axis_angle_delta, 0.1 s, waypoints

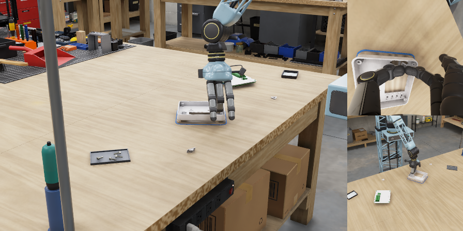R 629 -2 34, -18 17 -97, -65 71 25, 0, tips 0 -12 157, 30 94 176, 0 9 160, -30 94 176. Camera -187 1253 602, 59 -72 -36, -78 -63 -1

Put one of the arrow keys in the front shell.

position: -0.2 -0.2 -0.2; rotation: 0.00 0.01 -1.00 3.1; thumb: 0.0 0.2 -0.1; index: 0.0 0.0 0.0; middle: 0.0 -0.6 -0.3; ring: 0.0 0.0 0.0
